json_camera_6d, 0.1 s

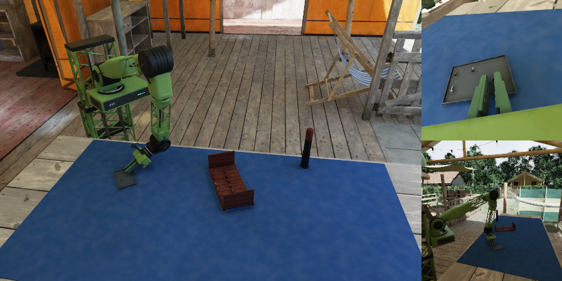R -450 163 1720, -75 66 -4, -46 -48 75, 12. Base. Camera 1097, -3 -83 -56
{"arm": {"position": [-0.450, 0.163, 1.720], "rotation": [-0.471, -0.583, -0.662, -0.461, -0.477, 0.748], "gripper": 0.012}, "base": [0.000, 0.000, 0.000]}

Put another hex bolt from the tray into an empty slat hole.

{"arm": {"position": [-0.450, 0.168, 1.723], "rotation": [-0.471, -0.583, -0.662, -0.462, -0.477, 0.748], "gripper": 0.012}, "base": [0.000, 0.000, 0.000]}
